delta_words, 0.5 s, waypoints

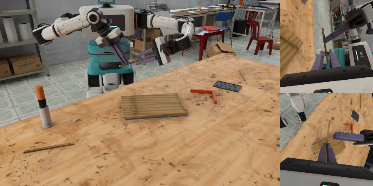R -77 365 1063, 49 87 7, 82 -42 -39, 6. L -14 364 1090, -82 43 37, -32 -89 32, 26. Base. Camera 580, 0 45 89, 100 0 0

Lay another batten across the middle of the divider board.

R right 1 up 1 away 2 ccw 1 close 5 L left 25 down 13 away 10 tipaway 0 B500500500
